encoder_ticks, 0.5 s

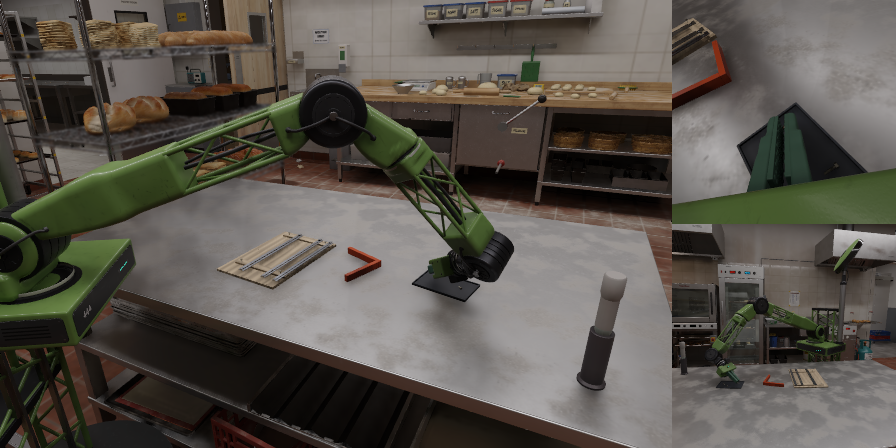R joints 2 66 74 54 77 37, 975 154 26, -27 80 -54, 94 33 2, 5. Torso joints 621. Base. Camera 653 -895 601, 6 92 -38, 100 -8 -3
2073,2800,2889,2660,2927,2465,5,621,0,0,2048

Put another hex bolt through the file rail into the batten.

2062,2759,2902,2601,2887,2471,0,621,0,0,2048
